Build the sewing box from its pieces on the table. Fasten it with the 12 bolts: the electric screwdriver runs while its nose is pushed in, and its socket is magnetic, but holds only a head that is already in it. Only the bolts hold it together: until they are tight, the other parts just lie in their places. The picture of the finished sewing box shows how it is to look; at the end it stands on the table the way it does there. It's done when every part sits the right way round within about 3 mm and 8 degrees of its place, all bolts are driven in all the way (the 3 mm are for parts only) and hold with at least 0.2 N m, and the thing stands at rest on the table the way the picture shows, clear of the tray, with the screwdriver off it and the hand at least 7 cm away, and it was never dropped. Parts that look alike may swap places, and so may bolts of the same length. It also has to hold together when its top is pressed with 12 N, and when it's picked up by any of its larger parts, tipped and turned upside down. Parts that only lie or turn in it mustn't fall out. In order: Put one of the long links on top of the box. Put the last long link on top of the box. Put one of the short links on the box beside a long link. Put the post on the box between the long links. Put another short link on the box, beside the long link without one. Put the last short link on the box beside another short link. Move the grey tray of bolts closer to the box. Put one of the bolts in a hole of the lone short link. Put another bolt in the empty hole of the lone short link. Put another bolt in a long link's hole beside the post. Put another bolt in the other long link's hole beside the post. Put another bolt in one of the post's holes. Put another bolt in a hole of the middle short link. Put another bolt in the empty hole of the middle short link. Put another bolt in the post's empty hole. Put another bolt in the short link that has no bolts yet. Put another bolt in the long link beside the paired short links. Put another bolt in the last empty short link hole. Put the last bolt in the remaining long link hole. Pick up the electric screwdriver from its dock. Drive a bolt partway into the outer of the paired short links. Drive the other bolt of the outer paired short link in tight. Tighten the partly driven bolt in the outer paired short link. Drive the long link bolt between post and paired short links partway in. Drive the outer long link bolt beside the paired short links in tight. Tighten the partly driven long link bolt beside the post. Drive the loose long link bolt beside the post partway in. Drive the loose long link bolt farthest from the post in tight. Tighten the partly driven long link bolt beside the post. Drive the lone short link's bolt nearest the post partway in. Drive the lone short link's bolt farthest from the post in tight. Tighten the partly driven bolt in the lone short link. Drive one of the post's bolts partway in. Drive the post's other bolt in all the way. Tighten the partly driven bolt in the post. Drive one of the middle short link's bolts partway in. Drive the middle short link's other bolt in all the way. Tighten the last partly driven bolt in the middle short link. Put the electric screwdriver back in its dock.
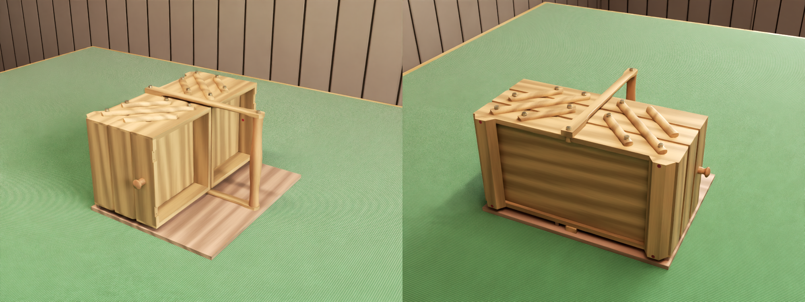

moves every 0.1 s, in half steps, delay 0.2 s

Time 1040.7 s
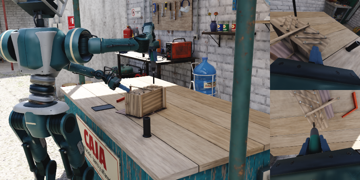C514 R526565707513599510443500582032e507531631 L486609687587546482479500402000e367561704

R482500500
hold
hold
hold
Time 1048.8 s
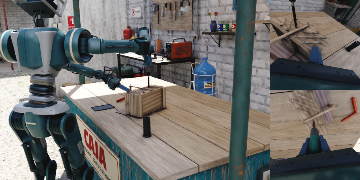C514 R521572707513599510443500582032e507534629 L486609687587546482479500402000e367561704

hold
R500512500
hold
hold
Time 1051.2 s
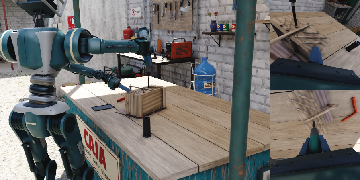C514 R521572707513599510443499582032e507534629 L486609687587546482479500402000e367561704

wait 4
R500502500
R501496502
R501498502
hold
R500508500
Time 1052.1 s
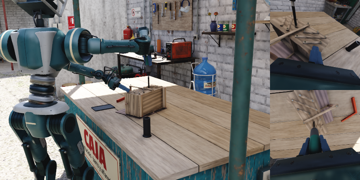C514 R521571707513599510443500582032e507533629 L486609687587546482479500402000e367561704

R500514500
R500516500
R501516502
R501514502
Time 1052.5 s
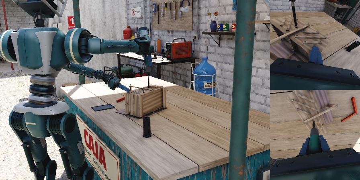C514 R521572707513599510443500582032e507534629 L486609687587546482479500402000e367561704

hold
hold
R500510500
R500502500
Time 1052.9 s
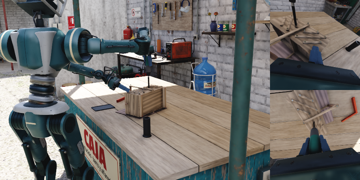C514 R521572707513599510443500582032e507534629 L486609687587546482479500402000e367561704

R500496500
R500498500
hold
R500508500
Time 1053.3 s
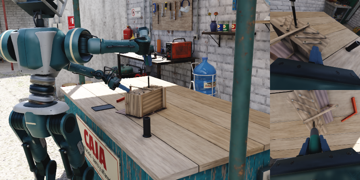C514 R521571707513599510443500582032e507533629 L486609687587546482479500402000e367561704

R500514500
R500516500
R500516500
hold
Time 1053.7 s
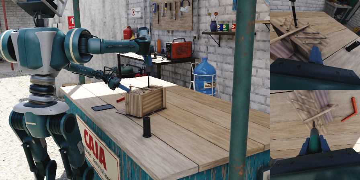C514 R521572707513599510443500582032e507534629 L486609687587546482479500402000e367561704

hold
hold
hold
hold
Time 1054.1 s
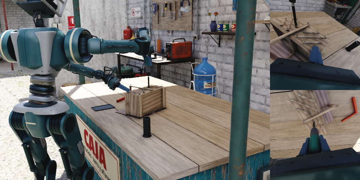C514 R521572707513599510443499582032e507534629 L486609687587546482479500402000e367561704

hold
hold
hold
hold
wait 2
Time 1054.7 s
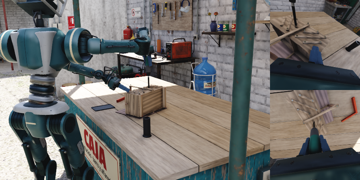C514 R521572707513599510443499582032e507534629 L486609687587546482479500402000e367561704

hold
hold
hold
R500504500
R500496500
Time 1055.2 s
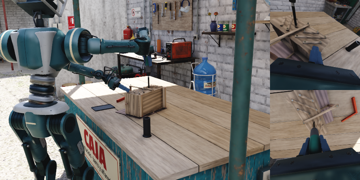C514 R521572707513599510443499582032e507534629 L486609687587546482479500402000e367561704

hold
hold
R500508500
R500512500
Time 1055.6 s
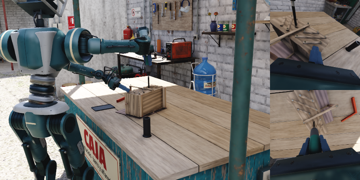C514 R521571707513599510443500582032e507533629 L486609687587546482479500402000e367561704

R501514502
R501516502
hold
hold
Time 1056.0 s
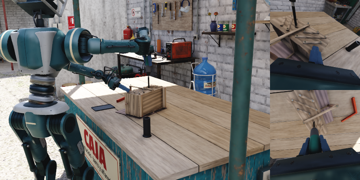C514 R521572707513599510442500582032e507534629 L486609687587546482479500402000e367561704

hold
hold
hold
hold
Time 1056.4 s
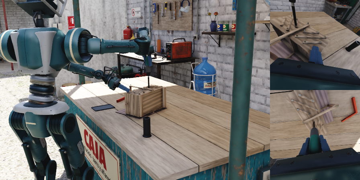C514 R521572707513599510443500582032e507534629 L486609687587546482479500402000e367561704

hold
hold
hold
hold
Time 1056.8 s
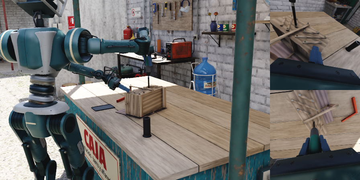C514 R521572707513599510443500582032e507534629 L486609687587546482479500402000e367561704

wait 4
R501498502
R501470502
R503454500
R506454500
R517474501
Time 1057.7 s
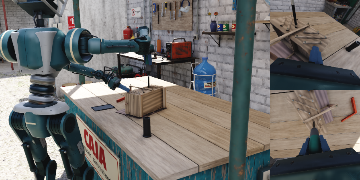C514 R521567707513599509443499582032e507532630 L486609687587546482479500402000e367561704

R538494504
R556504504
R563508506
R555508505
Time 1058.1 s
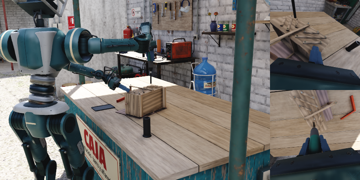C514 R528565708512599509443499582032e506531632 L486609687587546482479500402000e367561704

R537506503
R521502500
hold
hold
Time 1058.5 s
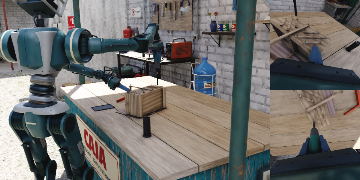C514 R537566708512599510443499582032e506530634 L486609687587546482479500402000e367561704

hold
R500498500
hold
hold
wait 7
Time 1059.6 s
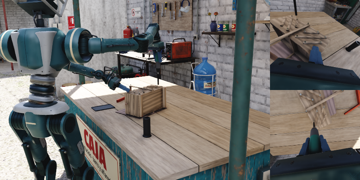C514 R537566708513599510443499582032e506530634 L486609687587546482479500402000e367561704

hold
hold
hold
hold
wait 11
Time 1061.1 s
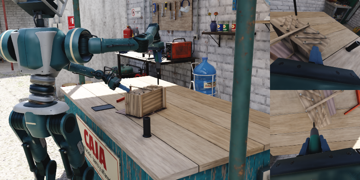C514 R537566708513599510443499582032e506530634 L486609687587546482479500402000e367561704

hold
hold
hold
hold
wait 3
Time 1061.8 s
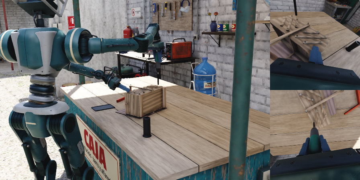C514 R537566708513599510443499582032e506530634 L486609687587546482479500402000e367561704

hold
hold
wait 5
R497506497
R493512495
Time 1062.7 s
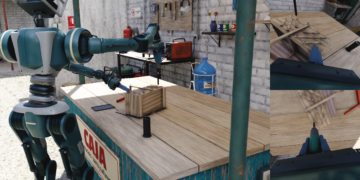C514 R537566708513599510443499582032e506530634 L486609687587546482479500402000e367561704

R493516495
R496514498
R499510498
R500506500
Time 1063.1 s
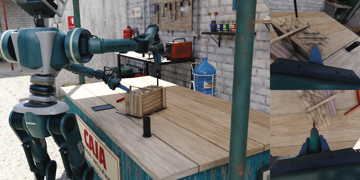C514 R536569708513599510443499582032e506532632 L486609687587546482479500402000e367561704

R500502500
R498502501
R500502500
R500504500
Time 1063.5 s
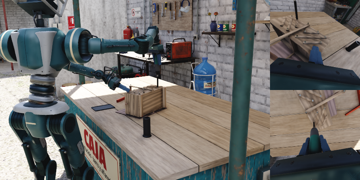C514 R536570708513599510443499582032e506532632 L486609687587546482479500402000e367561704

R500506500
hold
R500508500
R500508500
R500510500
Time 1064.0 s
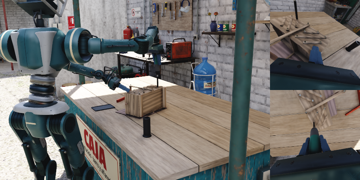C514 R536571708513599510443499582032e506532632 L486609687587546482479500402000e367561704

R500512500
R500514500
R498514501
hold
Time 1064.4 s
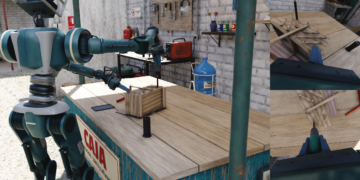C514 R536571708513599510443499582032e506533632 L486609687587546482479500402000e367561704

hold
hold
hold
hold
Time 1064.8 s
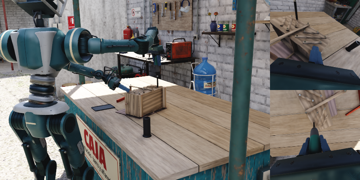C514 R535572708513599510443500582032e506533632 L486609687587546482479500402000e367561704

hold
hold
hold
R500512500
R501514502
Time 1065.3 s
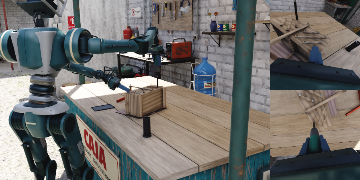C514 R535572708513599510443500582032e506533632 L486609687587546482479500402000e367561704

hold
hold
hold
hold
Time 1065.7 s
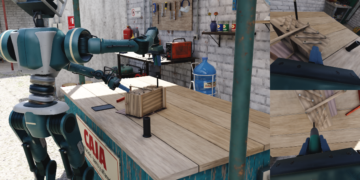C514 R536572708513599510443500582032e506533632 L486609687587546482479500402000e367561704

hold
hold
hold
hold
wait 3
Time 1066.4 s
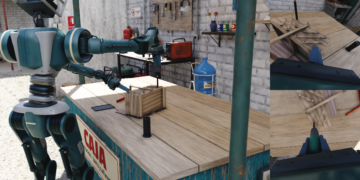C514 R536572708513599510443500582032e506533632 L486609687587546482479500402000e367561704

hold
hold
hold
hold
